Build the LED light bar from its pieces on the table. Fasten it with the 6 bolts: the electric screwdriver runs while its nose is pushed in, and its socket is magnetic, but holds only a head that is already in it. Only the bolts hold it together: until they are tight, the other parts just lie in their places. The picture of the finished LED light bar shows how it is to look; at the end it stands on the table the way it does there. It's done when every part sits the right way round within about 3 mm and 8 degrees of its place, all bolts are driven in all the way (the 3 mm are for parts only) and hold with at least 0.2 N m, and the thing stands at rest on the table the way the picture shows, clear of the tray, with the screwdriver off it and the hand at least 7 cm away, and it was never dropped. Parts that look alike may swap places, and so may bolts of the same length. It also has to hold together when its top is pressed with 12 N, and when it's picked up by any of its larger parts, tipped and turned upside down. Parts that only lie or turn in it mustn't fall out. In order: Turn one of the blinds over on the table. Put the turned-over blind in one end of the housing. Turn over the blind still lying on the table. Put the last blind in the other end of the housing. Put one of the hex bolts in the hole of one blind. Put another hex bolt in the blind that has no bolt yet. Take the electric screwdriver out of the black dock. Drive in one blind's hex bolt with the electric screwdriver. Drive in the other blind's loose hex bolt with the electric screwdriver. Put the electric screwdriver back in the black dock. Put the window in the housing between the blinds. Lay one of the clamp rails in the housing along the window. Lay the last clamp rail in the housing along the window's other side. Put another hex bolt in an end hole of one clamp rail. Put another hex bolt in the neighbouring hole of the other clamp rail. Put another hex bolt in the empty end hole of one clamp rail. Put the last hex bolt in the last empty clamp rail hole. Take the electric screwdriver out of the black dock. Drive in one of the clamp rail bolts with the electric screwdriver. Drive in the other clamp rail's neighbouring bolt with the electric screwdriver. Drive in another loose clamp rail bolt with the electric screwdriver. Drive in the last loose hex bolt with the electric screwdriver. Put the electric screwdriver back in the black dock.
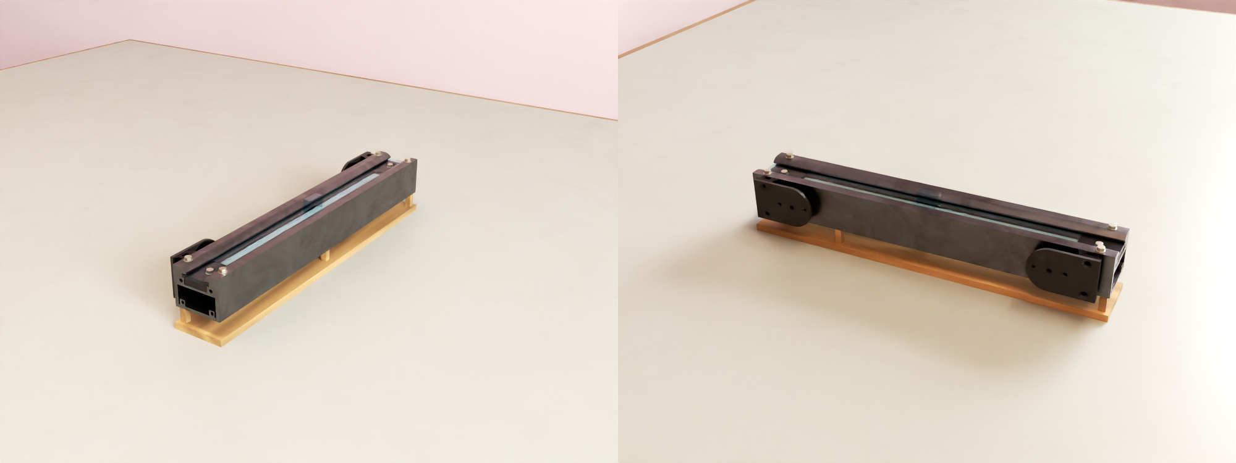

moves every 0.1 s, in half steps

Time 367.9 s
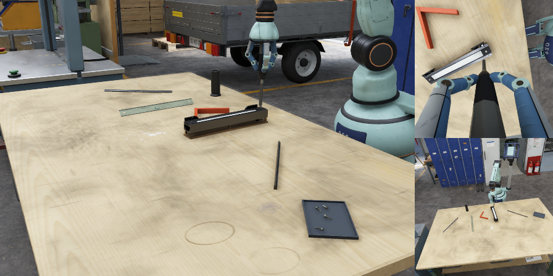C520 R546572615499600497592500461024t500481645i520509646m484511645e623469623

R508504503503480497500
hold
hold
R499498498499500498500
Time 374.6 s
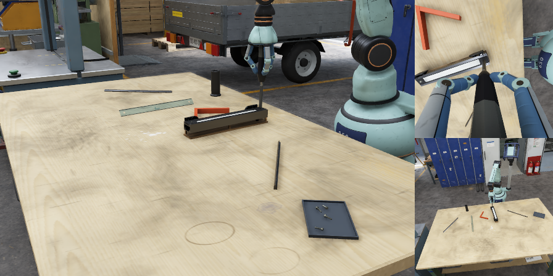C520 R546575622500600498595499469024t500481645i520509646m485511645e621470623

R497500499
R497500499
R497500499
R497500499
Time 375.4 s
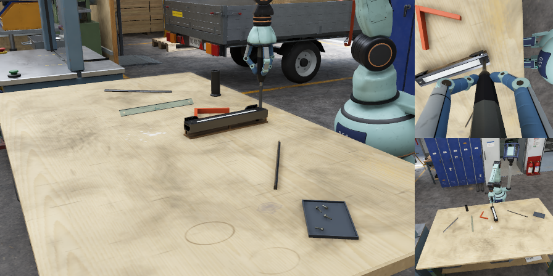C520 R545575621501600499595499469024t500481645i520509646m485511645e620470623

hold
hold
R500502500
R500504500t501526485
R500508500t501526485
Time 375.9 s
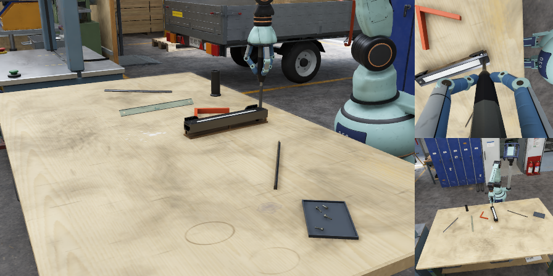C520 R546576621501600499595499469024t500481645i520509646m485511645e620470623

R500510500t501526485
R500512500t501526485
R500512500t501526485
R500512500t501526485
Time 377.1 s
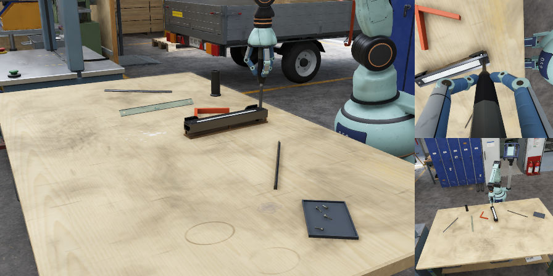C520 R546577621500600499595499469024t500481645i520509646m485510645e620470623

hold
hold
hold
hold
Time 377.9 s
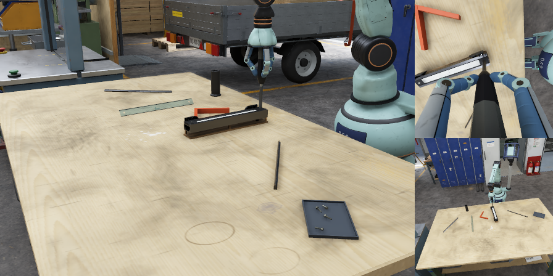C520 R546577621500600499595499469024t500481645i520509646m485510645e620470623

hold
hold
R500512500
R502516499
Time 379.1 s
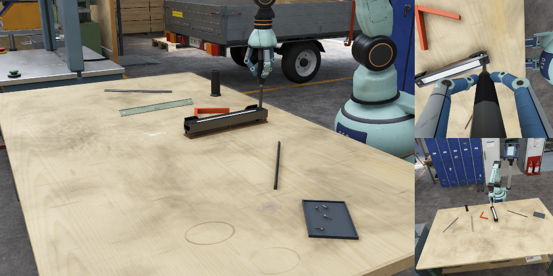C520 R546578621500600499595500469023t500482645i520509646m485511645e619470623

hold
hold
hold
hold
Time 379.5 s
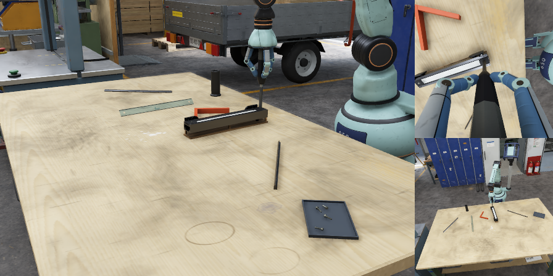C520 R546578621500600499595500469023t500482645i520509646m485510645e619470623

hold
hold
hold
hold
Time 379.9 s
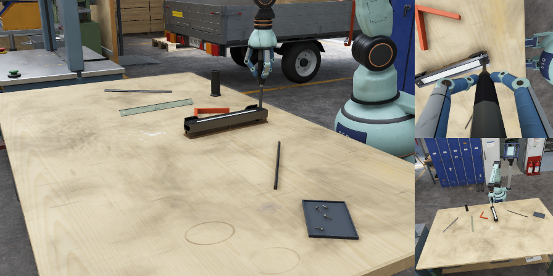C520 R546578621500600499595500469023t500482645i520509646m485510645e619470623

hold
hold
hold
hold
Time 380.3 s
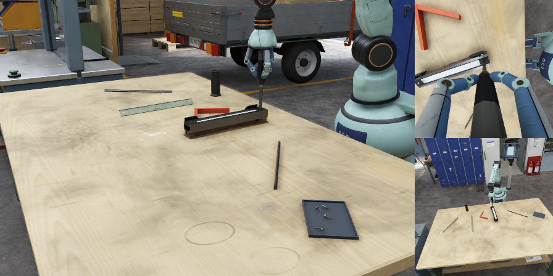C520 R546578621500600499595500470023t500482645i521509646m485511645e619470623

R502536499
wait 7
R502534499
R501522502
R501512502
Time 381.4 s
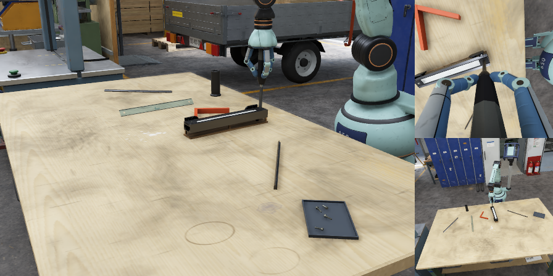C520 R546578621500600499595500469023t500481645i520509646m485510645e619470623

R501506502
R503498501
R502494499
R502496499
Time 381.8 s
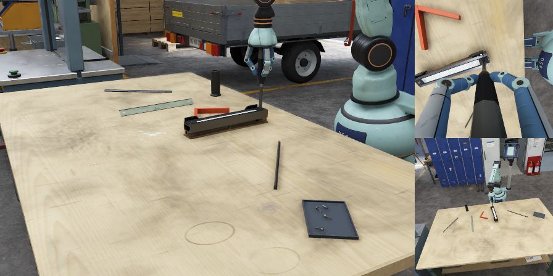C520 R546577621500600499595499469024t500481645i520509646m485510645e620470623

R500498500
R496496500502500495500
R481498495504500483500
R466500491505500472500i462481471
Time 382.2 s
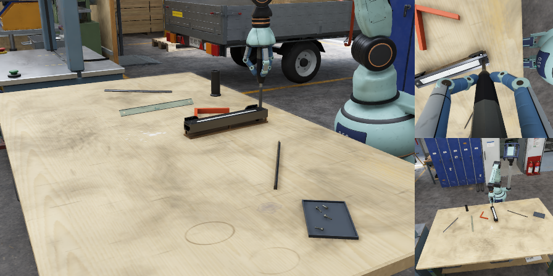C520 R544577621506600500595495469024t500481645i520509647m485510645e616471623

R458504490507500466500
R456506489508500464500
R454510489506500463500i462480471
R459510491505500467500
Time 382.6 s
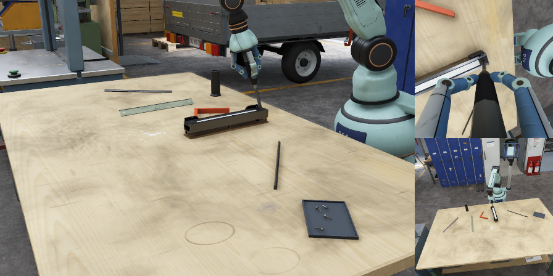C520 R536578619532595505591471469024t500481645i520509647m485510645e594481621

R474504496505500481500
R492496501501500493500
R505484502499500503500
R508482503499500507500
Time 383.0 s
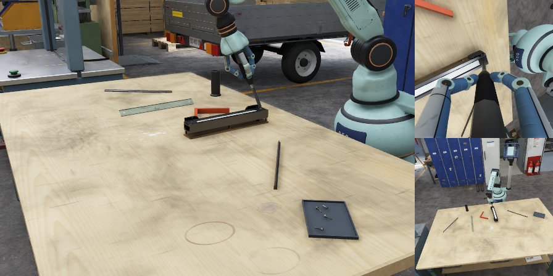C520 R533578619540591507588464468024t500481645i520509647m485510645e587486620

hold
hold
hold
Rm532482474
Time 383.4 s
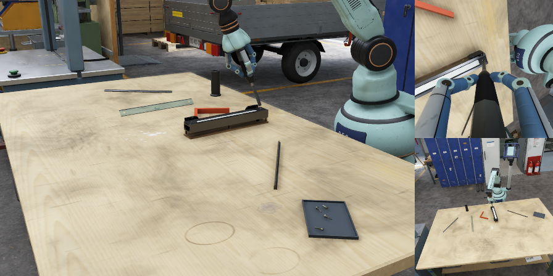C520 R534576619538592507589466468024t500481645i520509647m485510645e589484620

R502498499
hold
hold
hold
Ri462479471
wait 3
Rm532482475
hold
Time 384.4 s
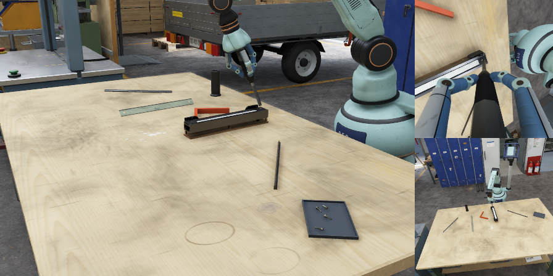C520 R534576619538592507589466468024t500481645i520509647m485510645e589484620

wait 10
Rm532483474
hold
hold
Ri462479471
hold
hold
Rm532483475
hold
hold
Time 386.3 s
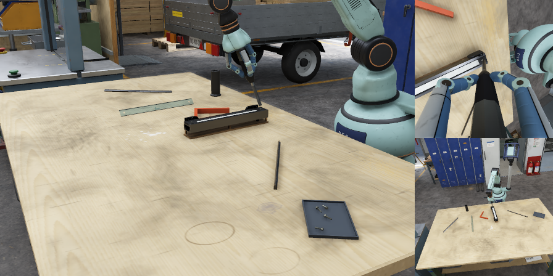C520 R534576619538592507589466468024t500481645i521509647m485510645e589484620

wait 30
R498494505501504502500
R496486515503512503500
R490478528507522506500
R485474537510530509500
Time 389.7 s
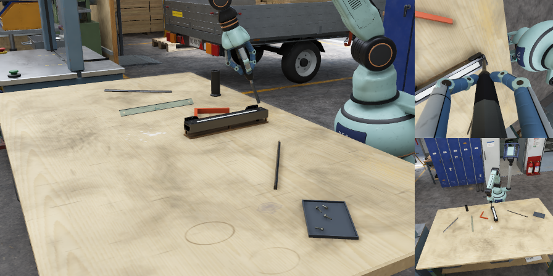C520 R533574622536593506586469460024t500481645i521509647m485510645e590483622

R482470549511534510500
R480466561512538512500
R479464568511538510500
R473462575513538510500
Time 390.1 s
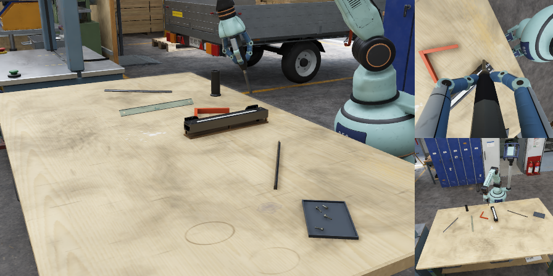C520 R528567634530595504573480435024t500481645i521509647m485510645e592482626

R471466580511538510500
R469470585511538510500
R471472589509538511500
R475472589509538511500
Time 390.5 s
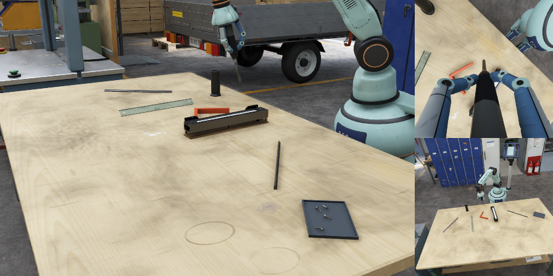C520 R521560653523597503552491415024t500481645i521509647m485510645e590483632

R478474590508538509500
R473476594508540509500
R471480595507540510500
R472486593507538510500
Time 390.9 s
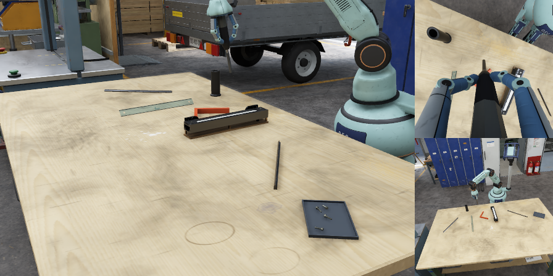C520 R516555671518598502528497404024t500481645i521509647m485510645e585487641

R472488593507538510500
R472492593506538508500
R471494595504540509500
R471498595505540511500
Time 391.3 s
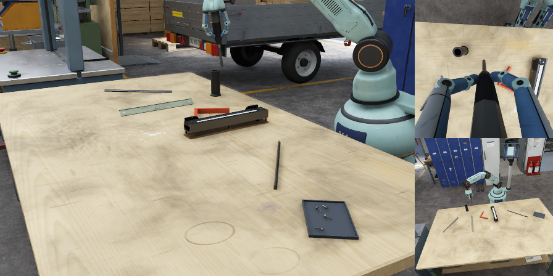C520 R509553691512599502499502400024t500481645i521509647m485510645e578495653

R474500587505540511500
R479504577502540510500m532482475
R480506565502540510500
R485508552501538508500
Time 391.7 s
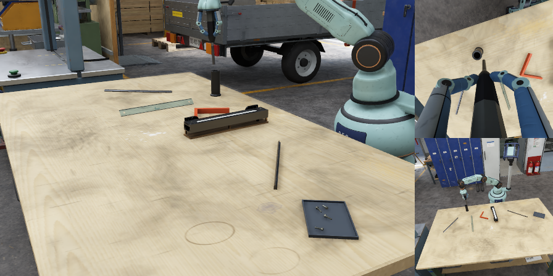C520 R503554711504600501465502406024t500481645i521509647m485510645e573507666

R489510540501534508500
R491510525499526507500
R496506515500516504500
hold
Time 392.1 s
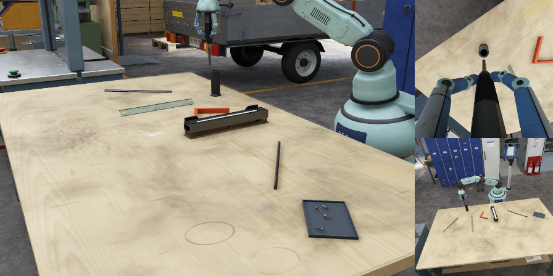C520 R501556718499600500447499415023t500481645i521509647m485510645e572512671

R500498500
Ri462480471
hold
hold
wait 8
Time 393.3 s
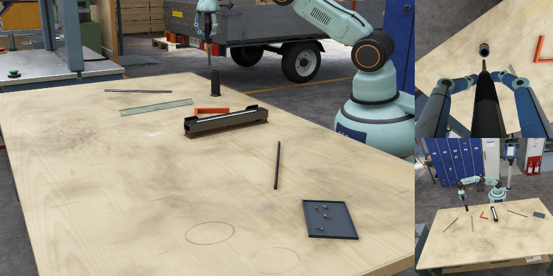C520 R501556718499600500446500416023t500481645i521509647m485510645e572512671

R506500499
R513504499498502501500
R523506497m532483475
R527510497498500501500
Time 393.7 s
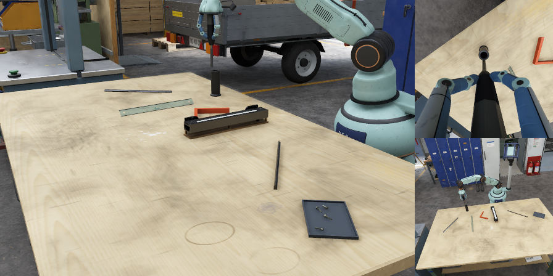C520 R504558717499600499446499416023t500481645i521509647m485510645e575507669

R525512498
R520512500498500501500
R511506500
hold
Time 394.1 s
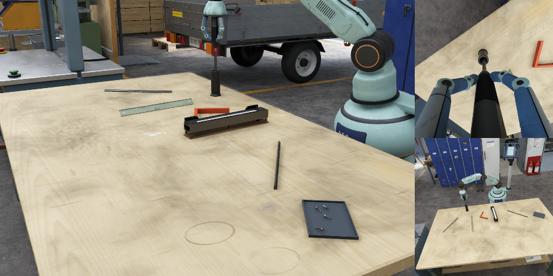C520 R508560717498600498446497416023t500481645i521509647m485510645e578502667

hold
hold
hold
R500504500
R502518499
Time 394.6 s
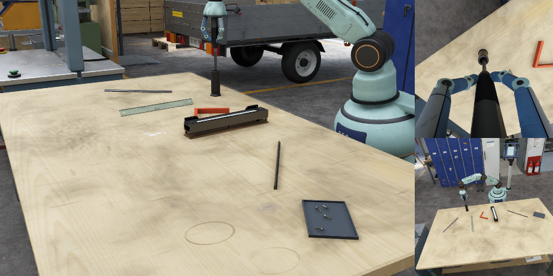C520 R508562717498600498446498416023t500481645i521509647m485510645e578502667

R504532500
R503542501
R500550500
R497556499
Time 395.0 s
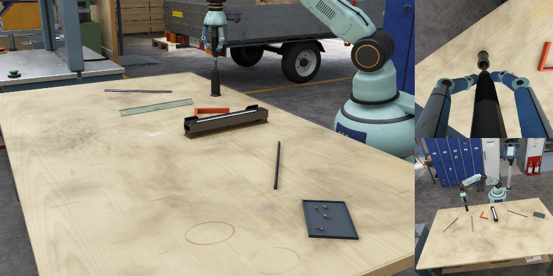C520 R508572717498600498446498416023t500481645i521509647m485510645e578502666

R500556500
R500552500
R500544500
R500534500
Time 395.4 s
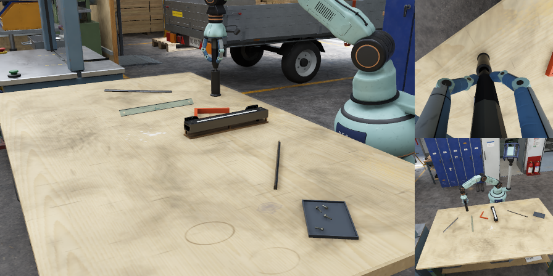C520 R508583717498600498446498416023t500481645i521509647m485510645e576504666

R500524500
R502516499
R502510499
R502506499
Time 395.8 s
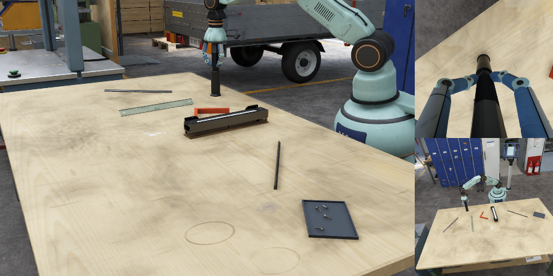C520 R508587717498600498446498416023t500481645i521509647m485510645e576504667

R500504500
hold
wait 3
R501500497t500521489i469484481m526486483
Rt500507497i489494496m510495496
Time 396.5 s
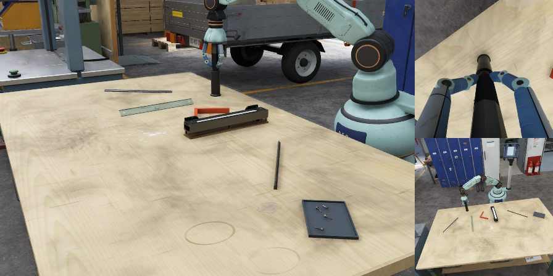C520 R508587717498600499446498416024t500481645i521509647m485510645e576505667

Rt500499500i501500500m499501500
R501500497500500500500t500497500i503501500m498502500
Rt500496499i504502499m497503499
Rt500483500i513510499m484509500
